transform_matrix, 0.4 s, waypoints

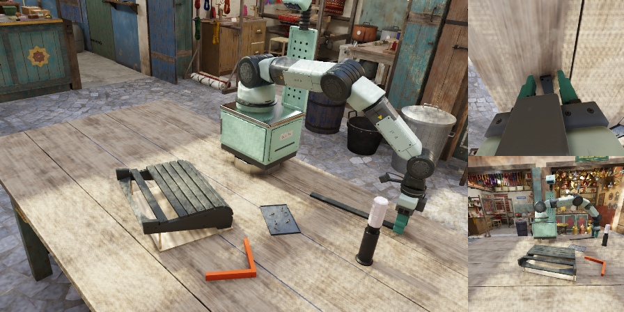R -27 591 22, 0 0 -100, 99 16 0, 47. Camera 998 838 713, -63 -62 -47, -71 70 5
matrix: -0.161 0.987 0.001 -0.027 0.987 0.161 0.004 0.591 0.004 0.001 -1.000 0.022; gripper: 0.047

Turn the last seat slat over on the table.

matrix: -0.169 0.986 0.001 -0.028 0.986 0.169 0.004 0.591 0.004 0.001 -1.000 0.013; gripper: 0.042
